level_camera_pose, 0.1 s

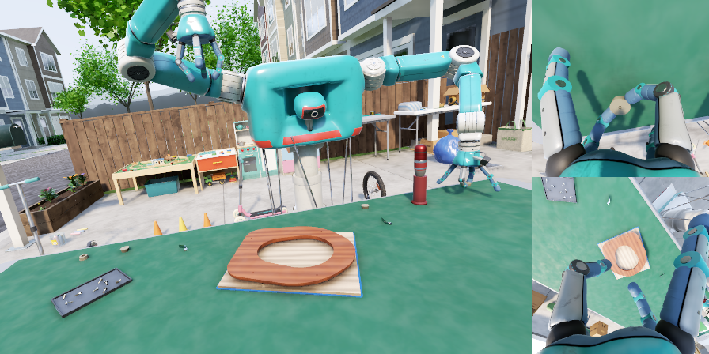R -141 -82 706, 0 100 0, 99 0 15, 38, tips 0 -26 123, 96 0 109, 0 26 123, -96 0 109. L 648 349 914, 0 100 0, -78 0 -63, 19, tips 0 17 111, 83 0 118, 0 -16 111, -85 0 118. Base. Camera 382, -3 25 97, 99 12 0
R465479426500600500599500515038t500500500i500500500m500500500r500500500 L662587478500600500422500437019t500500500i500500500m500500500r500500500 B500500500

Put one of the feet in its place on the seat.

L662586478500600500422500437005t500497499m500504498r496500497
